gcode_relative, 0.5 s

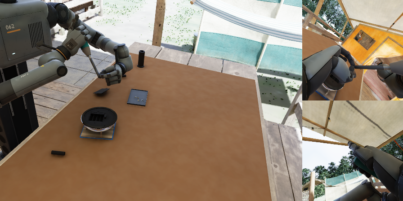R 322 150 1110, -24 97 -1, 63 16 76, 0, tips 71 94 78, 24 40 87, 6 34 79, -12 30 73. L 467 65 964, -40 -91 -9, -90 41 -17, 0, tips 18 -40 107, 24 -51 109, 6 -45 65, -13 -42 58. Base. Camera 1068 -659 1478, -36 76 -55, 87 49 10

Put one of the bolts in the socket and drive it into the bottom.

T2 G91 G1 X1.0 Y0.2 Z0.7 A-9.1 B3.0 C10.4 S0.0
